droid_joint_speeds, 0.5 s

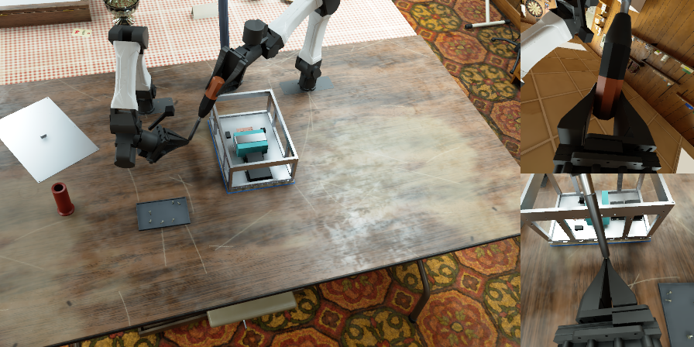R joints -16 14 116 67 38 60, 340 -215 873, 4 81 -59, 99 4 13, 2. L joints 62 -2 120 -32 103 10, 320 -127 1047, 65 -75 8, 75 63 -19, 34. Camera 1401 -410 2071, -58 25 -78, 29 95 9

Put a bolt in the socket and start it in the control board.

[-0.01, 0.01, 0.00, 0.00, 0.00, 0.00, 1.00, 0.00, 0.00, 0.00, 0.00, 0.00, 0.00, 0.68]
